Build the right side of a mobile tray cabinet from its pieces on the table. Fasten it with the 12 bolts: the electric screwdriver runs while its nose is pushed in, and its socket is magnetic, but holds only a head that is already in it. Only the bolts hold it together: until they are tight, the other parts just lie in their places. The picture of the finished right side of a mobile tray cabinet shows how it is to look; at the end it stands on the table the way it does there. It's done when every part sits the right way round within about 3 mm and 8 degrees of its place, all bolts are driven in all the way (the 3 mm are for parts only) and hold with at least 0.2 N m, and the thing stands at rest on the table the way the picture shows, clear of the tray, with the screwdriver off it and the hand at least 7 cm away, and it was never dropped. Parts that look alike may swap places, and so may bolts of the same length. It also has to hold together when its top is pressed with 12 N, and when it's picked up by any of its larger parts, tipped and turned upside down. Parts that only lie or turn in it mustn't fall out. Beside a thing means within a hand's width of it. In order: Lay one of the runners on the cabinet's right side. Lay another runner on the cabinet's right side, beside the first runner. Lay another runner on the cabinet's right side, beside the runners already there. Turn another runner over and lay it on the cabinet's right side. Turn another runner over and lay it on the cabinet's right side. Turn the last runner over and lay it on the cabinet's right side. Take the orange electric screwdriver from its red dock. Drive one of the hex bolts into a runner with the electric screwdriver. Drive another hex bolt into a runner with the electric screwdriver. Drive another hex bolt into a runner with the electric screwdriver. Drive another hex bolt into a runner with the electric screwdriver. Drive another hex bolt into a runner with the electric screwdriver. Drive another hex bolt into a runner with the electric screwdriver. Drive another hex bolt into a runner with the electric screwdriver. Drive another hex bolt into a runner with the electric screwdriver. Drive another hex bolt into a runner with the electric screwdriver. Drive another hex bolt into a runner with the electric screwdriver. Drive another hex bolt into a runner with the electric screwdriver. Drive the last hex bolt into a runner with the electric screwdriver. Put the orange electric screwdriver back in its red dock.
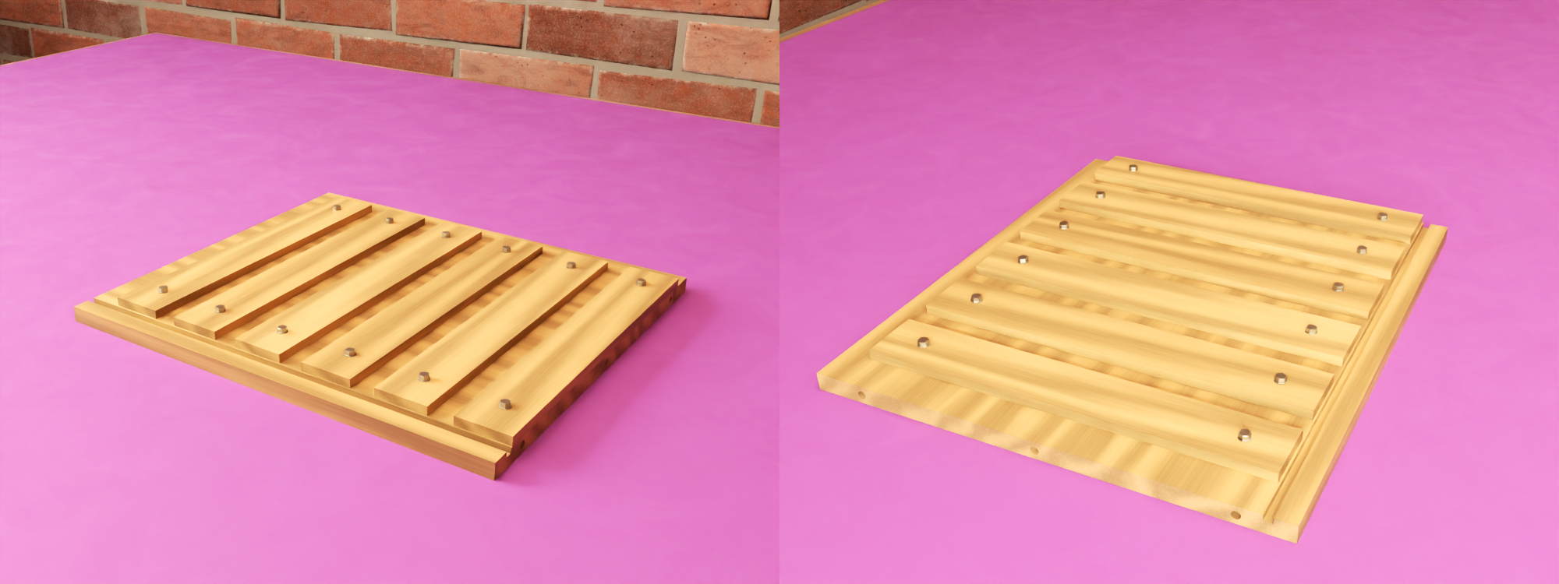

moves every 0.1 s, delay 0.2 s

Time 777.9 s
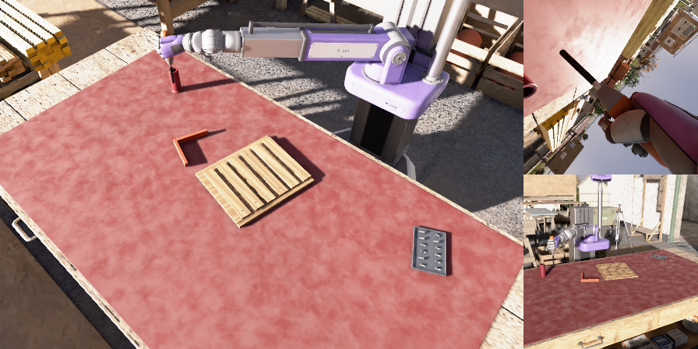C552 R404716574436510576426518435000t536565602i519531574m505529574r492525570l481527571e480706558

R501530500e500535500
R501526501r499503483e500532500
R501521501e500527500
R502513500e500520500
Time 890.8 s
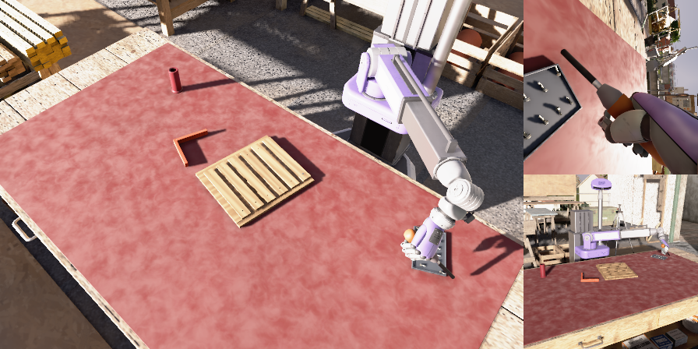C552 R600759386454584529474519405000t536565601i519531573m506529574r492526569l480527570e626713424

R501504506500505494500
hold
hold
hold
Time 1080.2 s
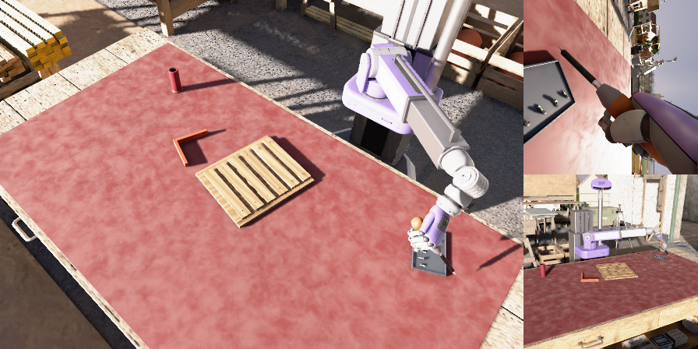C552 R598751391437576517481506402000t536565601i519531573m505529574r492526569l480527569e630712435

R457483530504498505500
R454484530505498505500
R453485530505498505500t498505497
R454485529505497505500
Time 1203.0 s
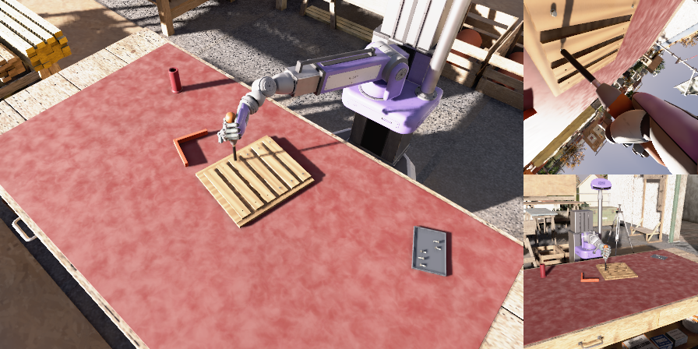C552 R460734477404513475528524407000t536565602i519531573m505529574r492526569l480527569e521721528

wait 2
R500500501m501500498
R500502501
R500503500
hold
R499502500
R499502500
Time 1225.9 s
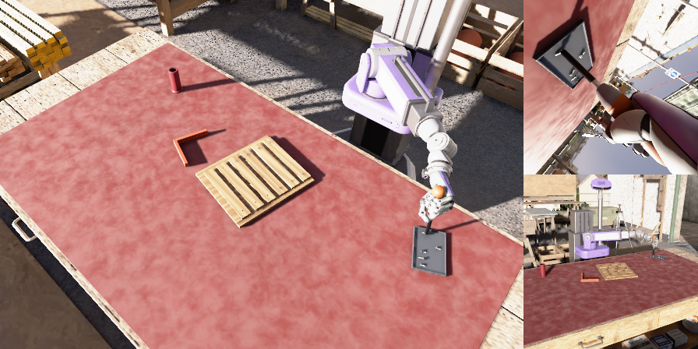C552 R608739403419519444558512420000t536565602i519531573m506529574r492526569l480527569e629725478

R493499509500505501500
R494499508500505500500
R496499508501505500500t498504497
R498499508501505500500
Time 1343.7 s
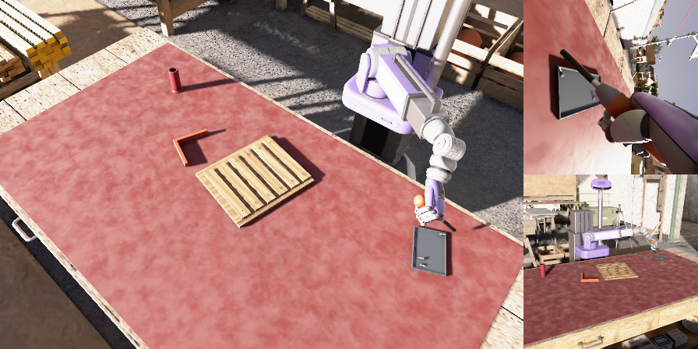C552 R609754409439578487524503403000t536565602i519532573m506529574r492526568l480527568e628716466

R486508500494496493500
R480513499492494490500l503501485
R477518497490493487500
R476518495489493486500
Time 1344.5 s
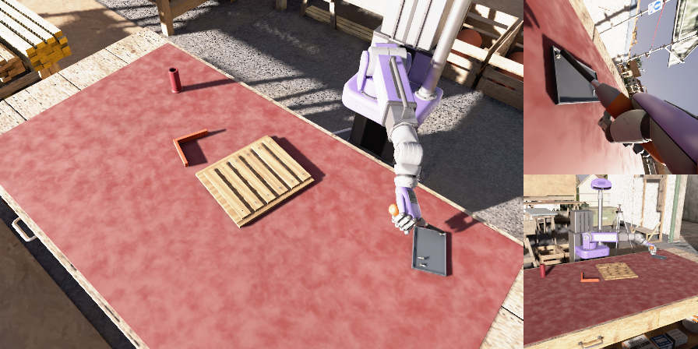C552 R598765405461585466533479408000t536565602i519531574m506529574r492526568l480528568e609727472

R497503500l502500485
R499504500
R500504501
R501503501t498502499
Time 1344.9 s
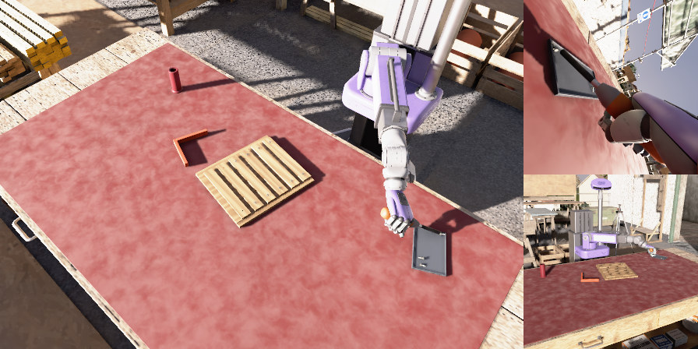C552 R595767404467586460535472411000t536566601i519531573m506529574r492526568l480527568e602732473

R501502502
R501501502
R500500503
R500500503
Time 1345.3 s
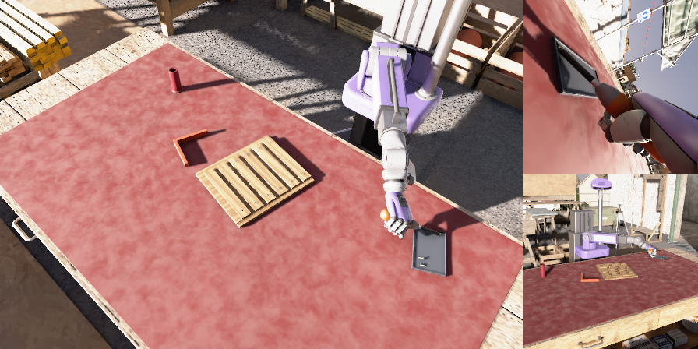C552 R596769404467586460535472411000t536565601i519531573m506529574r492526568l480527568e602733473

R500500504
R501499504
hold
R500499502
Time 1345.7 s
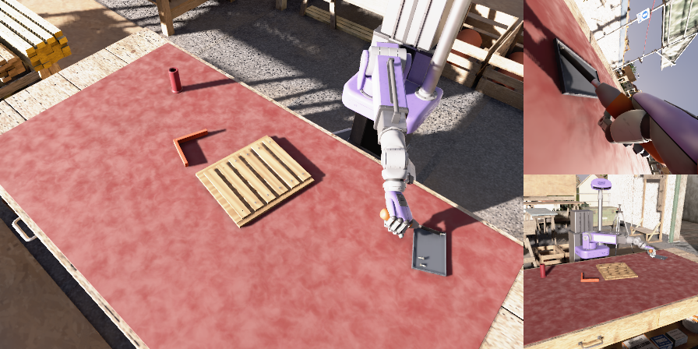C552 R596770405468586460535472411000t536565601i519531573m506529574r492526568l480527568e602734474

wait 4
Rt497503499l503501485
hold
hold
R500499503
hold
hold
Rr499502484l502500485
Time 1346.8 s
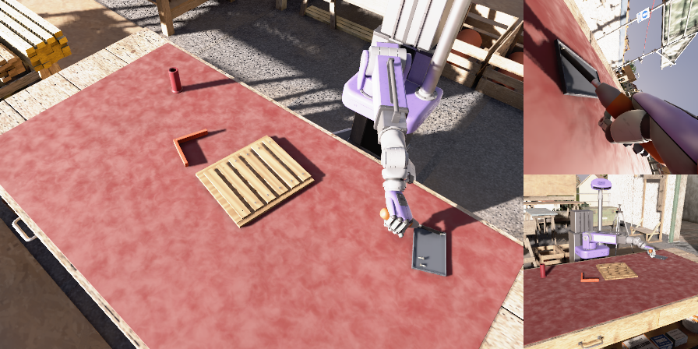C552 R596770406468586461534472410000t536565602i519531573m506529574r492526568l480528568e602734475

Rt498503499
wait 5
R500498501
R500498500i501500492r500503484
R500497500t498503498
R502497500
R503498501
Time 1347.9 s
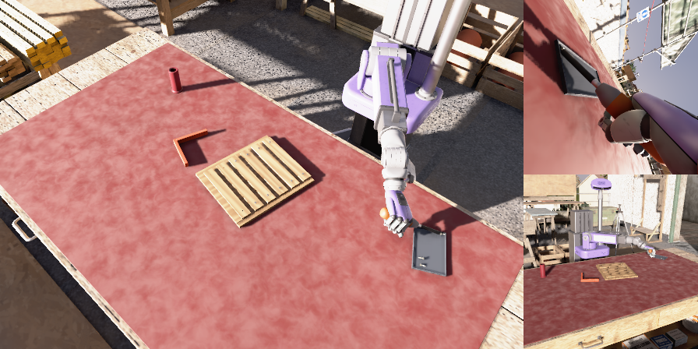C552 R596770406468586461534472410000t536565602i519531573m506529574r491526568l480527568e602734475

R503498501
R503499501t499503498l503501485
hold
R502499502504501500500
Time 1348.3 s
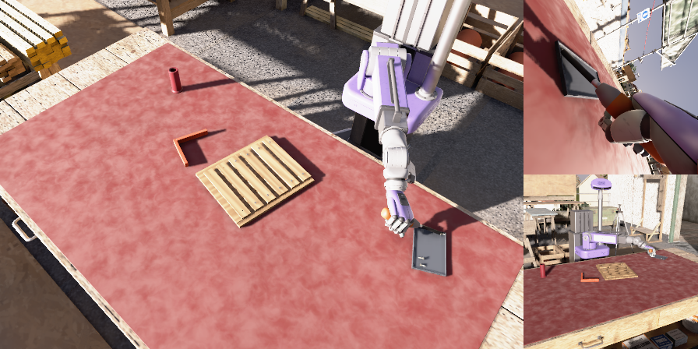C552 R597769405467586461534472410000t536565602i519532574m506529574r492526568l480527568e603733475

R501500504510504500500
R501500505510505500500
R501499504506503500500i501499492
hold
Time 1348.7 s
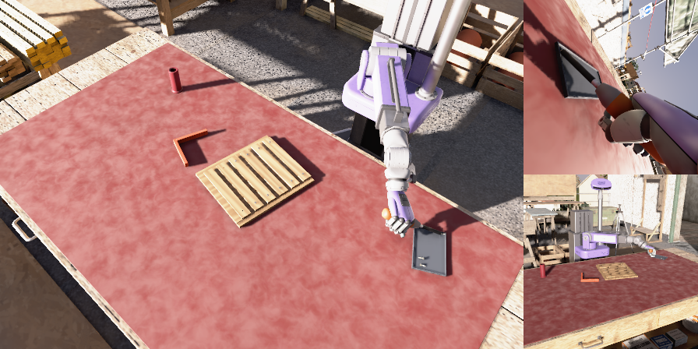C552 R597770406467589468531479407000t536566601i519532573m506529574r492526568l480528568e605731472

R501498501
Rl502500485
hold
hold
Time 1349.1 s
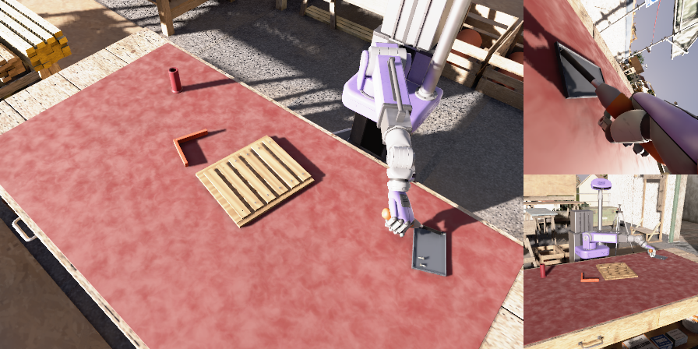C552 R597770407467590472529481406000t536566601i519532574m506529574r492526568l480527568e605730472

hold
R500498501
R497498501
R495498502502500501500t498502499
R495498505508503500500
R498499507512506500500
R503499506510505500500l503501485
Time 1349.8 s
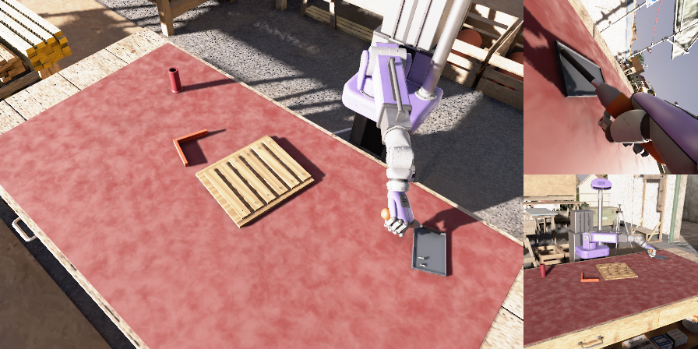C552 R596770407466590474529483406000t536565601i519531573m506529574r492526568l480527568e604729471

R505498503
R505498501
R504498501501500500500r500503485
R502499503507503500500
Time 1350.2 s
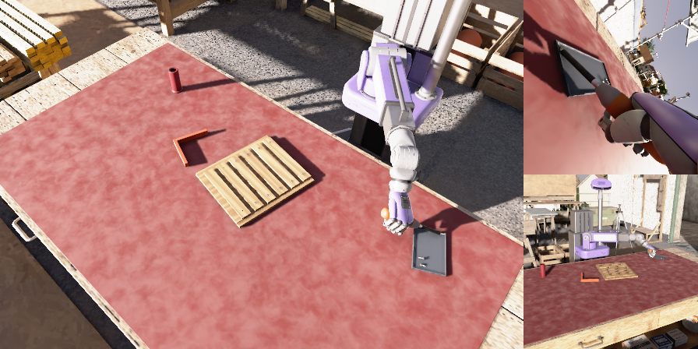C552 R597770409466593485523493403000t536565602i519531573m506529574r492526568l480528568e606727468

R501499505511505500500
R497498504509504500500t498503499
R495498504506502500500
R495498505508504500500l502500485
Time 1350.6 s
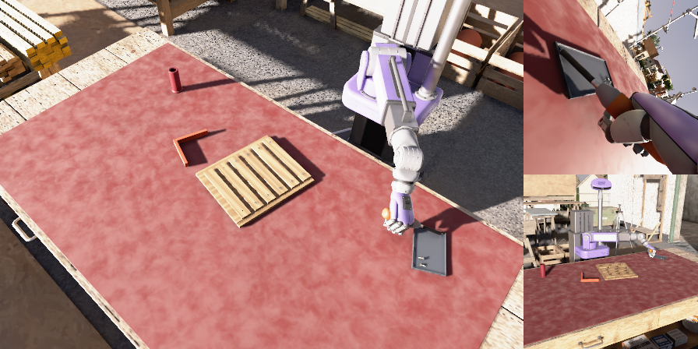C552 R597771410466594496518502402000t536565602i519531574m506529574r492526568l480528568e607724464

R499498506512506500500
R503498504510505500500
R504498502
R504499501501500500500
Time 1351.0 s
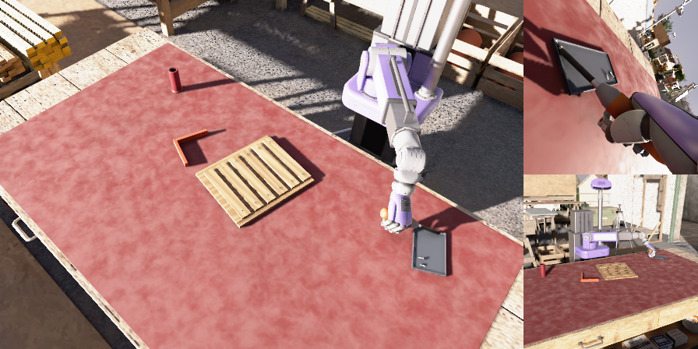C552 R596771412466594509513514402000t536565602i519531573m506529574r492526568l480527568e608721459

R502499501502500500500
R501498504507503500500
R500497506511505500500
R497498505508504500500
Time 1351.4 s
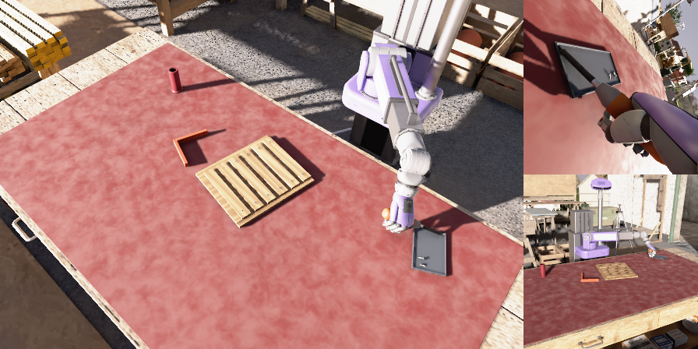C552 R597771413467594512512517402000t536565602i519531573m506529574r492526568l480527568e608721459

R494498503505503500500
R495498504508504500500t498504498
R499498506513506500500
R503498505510505500500
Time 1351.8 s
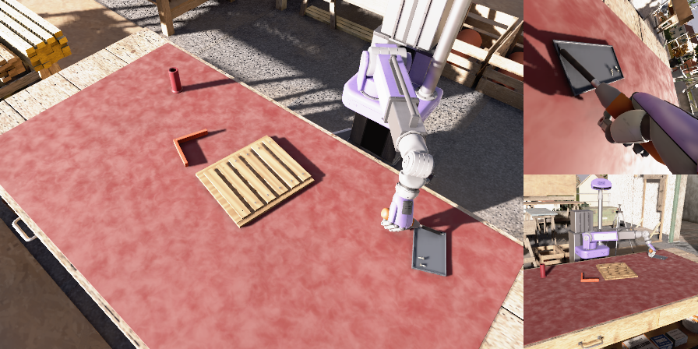C552 R596770415468592523506527404000t536565602i519531573m506529574r492526568l480527568e608719454

R505498502l503500485
R505498501
R504498501502500501500
R502498503507503500500
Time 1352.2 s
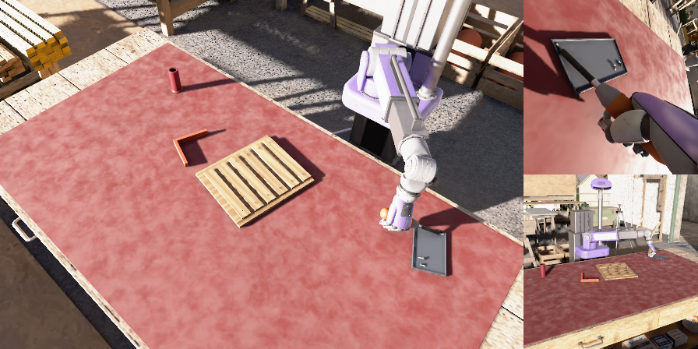C552 R597770416471589536501538407000t536565602i519531573m506529574r492526568l480527568e609718449

R501497505511505500500
R500496504508504501500
R498494502504502501500m500499499
R497493500
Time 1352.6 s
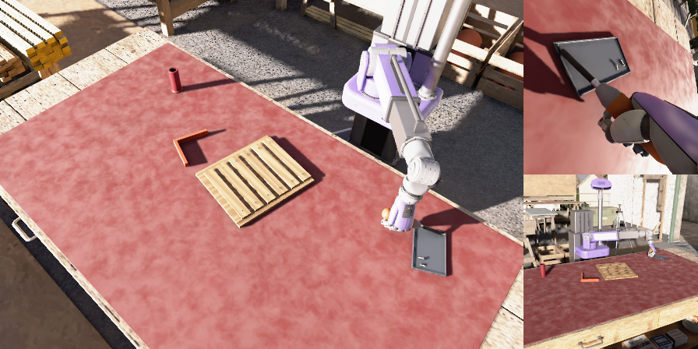C552 R598770418473586544498545411000t536565602i519531573m506529574r492526568l480527568e609717445

R498492499
R500491499m500500498
R501490499t497504497
R504491498499500502500
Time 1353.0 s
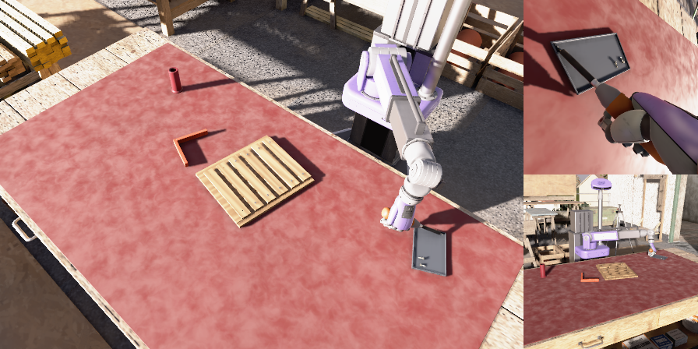C552 R597768418473584548496548413000t536565602i519531573m506528574r492526568l480527568e609715443

R509491496499500503500
R516488492500500505500
R519486488500500506500
R518487489500500506500
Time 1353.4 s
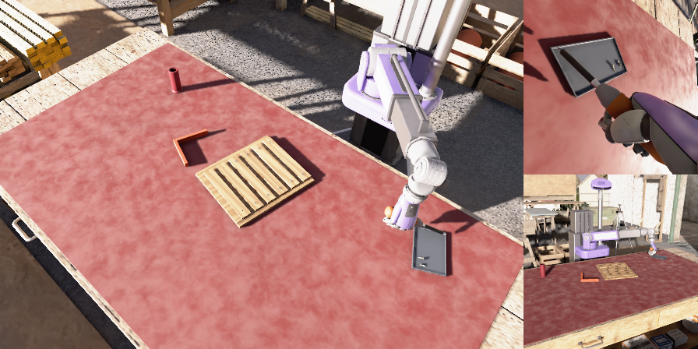C552 R599765417471583547495548412000t536566601i519531573m506529574r492526568l480527568e612713442

R512491493500500504500t498503499
R507495498
R502497500
hold
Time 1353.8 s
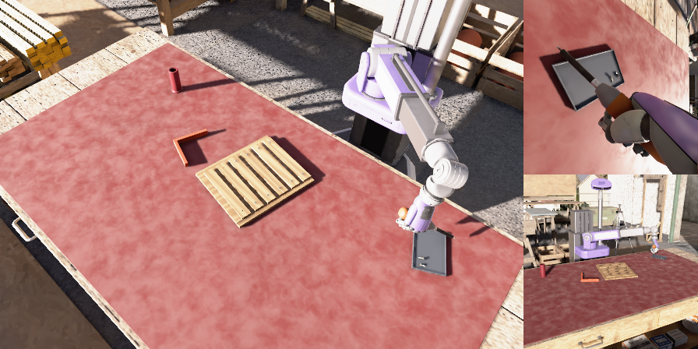C552 R605761412465580548491548413000t536566601i519531573m506529574r492526568l480527568e621710437

Rr499502485
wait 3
Ri500500492m500501498
hold
Rl502500485
hold
Rt499503499m500500498r500503485
hold
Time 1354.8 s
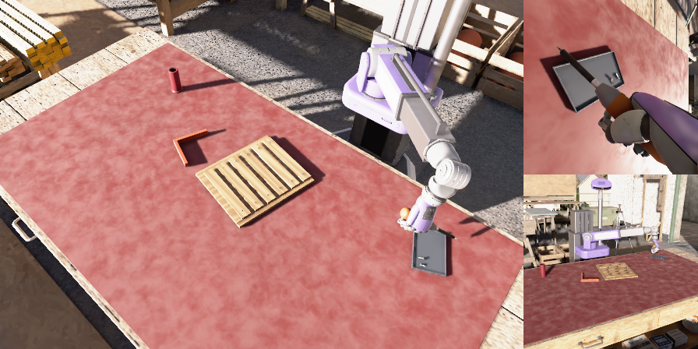C552 R606761412465580548491548413000t535565602i519532573m505529574r491526568l480527568e621710437

Ri501499492
hold
hold
Rt498503498m500499498
Rl503501485
Ri501499492
hold
Rt499503498r500502485
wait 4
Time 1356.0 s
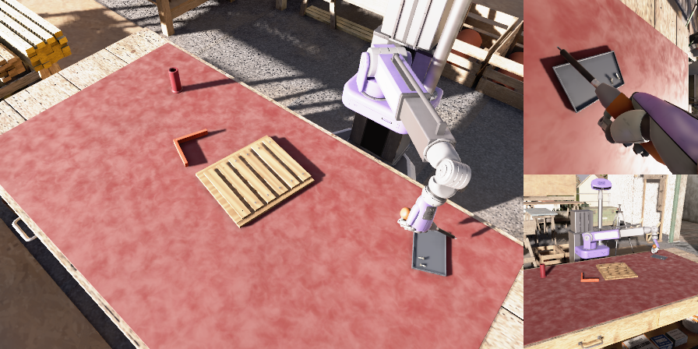C552 R606761412465580548491548413000t536565602i519531573m505529574r492526568l480528568e621710437

hold
Rl502500485
Rt498503498
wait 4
Rm501500498
Rt498503499i502499493
hold
hold
Ri501499492m500500498
R497496501499499499500l503501485
R493493502
R482491505499497499500m499500498
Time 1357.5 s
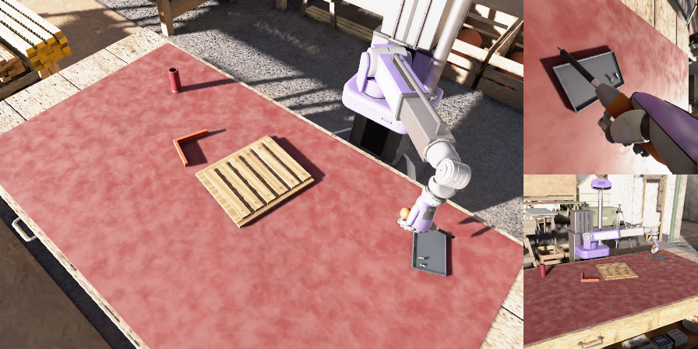C552 R606761412465580548491548413000t536565602i520531574m506529574r492526568l480527568e621710437

R471490507499494499500
R459491510498492498500
R452492513497490498500i500499492
R446493515497490498500l502500485
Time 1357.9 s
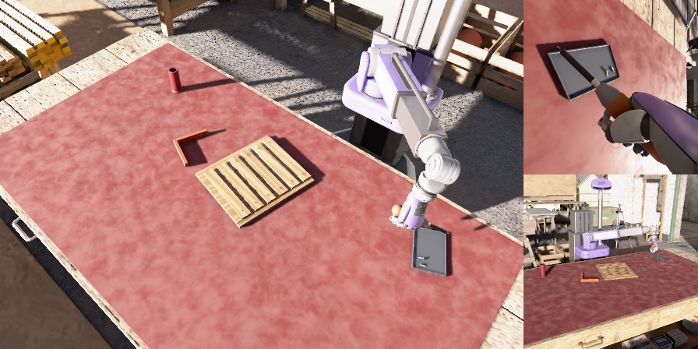C552 R595758414463581544498547412000t536565602i519531574m505529574r492526568l480528568e611707441

R444494515496489499500
R444494513496489499500
R445493512496489500500
R445492513496490501500
